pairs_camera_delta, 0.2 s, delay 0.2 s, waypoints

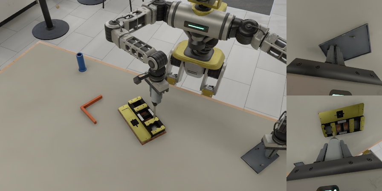R 54 9 1134, 0 68 73, -55 -61 57, 38. L 561 260 1147, 1 68 73, -100 -4 4, 6. Base. Camera 1799, 0 -68 -74

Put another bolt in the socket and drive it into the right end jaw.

R: position x=+0 y=+1 z=+1 rotation rx=+0.3 ry=-0.1 rz=+0.1 grip=-10 | L: position x=+0 y=+2 z=+2 grip=+2 | base forward=+0 left=+0 turn_left=+0.0
